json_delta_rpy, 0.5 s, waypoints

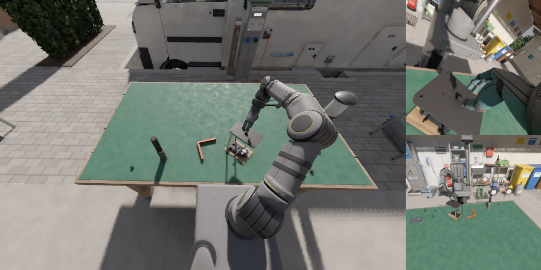R 442 -64 242, -8 -3 -100, -70 71 3, 22, tips 13 22 105, 20 56 105, 5 57 105. Base. Head 1 55. Camera 12 160 785, 57 1 -82, 2 -100 0

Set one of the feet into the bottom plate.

{"arm": {"position": {"x": -0.8, "y": -15.5, "z": 15.1}, "rotation": {"roll": 0.5, "pitch": 0.0, "yaw": -4.4}, "grip": 0.34, "thumb": {"thumb_x": 0.0, "thumb_y": -3.5, "thumb_z": 0.0}, "index": {"index_x": 0.0, "index_y": 3.5, "index_z": 0.0}, "middle": {"middle_x": 0.0, "middle_y": 3.5, "middle_z": 0.0}}, "base": {"forward": -0.2, "left": -0.8, "turn_left": 0.0}, "head": {"pan": -0.6, "tilt": 0.3}}
